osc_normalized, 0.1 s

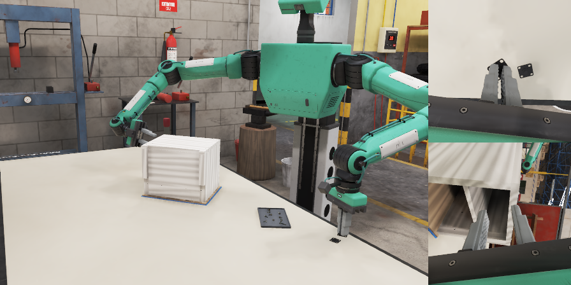R 552 -410 181, -2 99 -13, -23 13 96, 32. L 580 428 63, 0 0 -100, -50 -87 0, 5. Base. Camera 1601 791 559, -75 -62 -24, -64 77 2

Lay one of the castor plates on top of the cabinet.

[-0.102, -0.008, -0.038, -0.121, -0.193, 0.060, 0.42, 0.002, -0.135, 0.043, 0.003, 0.002, -0.088, 1.00, 0.000, 0.000, 0.000]
